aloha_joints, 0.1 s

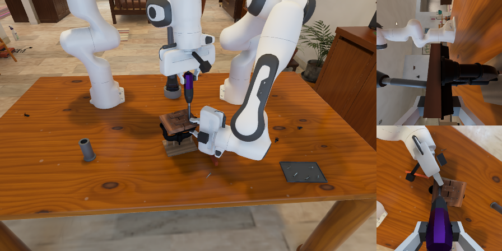R joints 23 -1 26 123 -3 52 22, 423 59 315, 10 4 -99, 49 -87 1, 32. L joints -7 40 19 118 63 90 -64, 460 74 133, -54 -84 0, 0 0 -100, 34. Camera 1118 3 669, -78 6 -63, 7 100 1
[-0.125, 0.700, 0.332, 2.067, 1.094, 1.564, -1.119, 0.42, 0.408, -0.010, 0.459, 2.151, -0.054, 0.905, 0.391, 0.40]

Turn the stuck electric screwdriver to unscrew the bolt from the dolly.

[-0.125, 0.701, 0.331, 2.066, 1.095, 1.561, -1.121, 0.00, 0.405, -0.009, 0.453, 2.152, -0.010, 0.911, 0.191, 0.01]
